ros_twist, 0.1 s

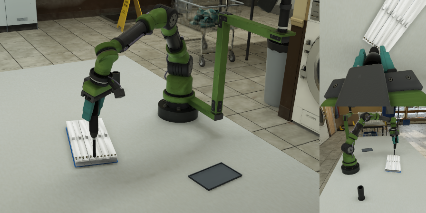R 467 213 943, 15 -25 -96, -86 -50 0, 36. Camera 950 1445 1538, -47 -79 -40, -87 50 3

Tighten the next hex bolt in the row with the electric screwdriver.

twist: {linear: {x: 0.000, y: 0.000, z: 0.000}, angular: {x: 0.00, y: 0.00, z: 0.00}}
gripper: {position: 0.000}
